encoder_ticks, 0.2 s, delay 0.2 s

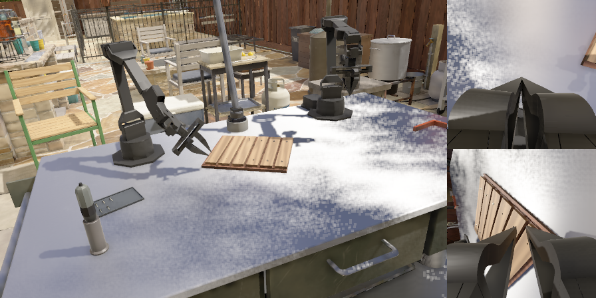R joints 23 -7 143 72 34 -33, 314 -247 67, 20 66 -72, 3 -74 -67, 13. L joints 24 -15 114 0 77 -1, 327 351 187, 8 -4 -100, -42 -91 0, 0. Camera 1384 -551 574, -86 29 -41, 35 93 -8
2307,1971,3679,2863,2433,1669,13,2318,1874,3340,2051,2923,2036,0

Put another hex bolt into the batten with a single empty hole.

2157,1953,3689,2827,2440,1911,13,2318,1874,3340,2051,2923,2036,0
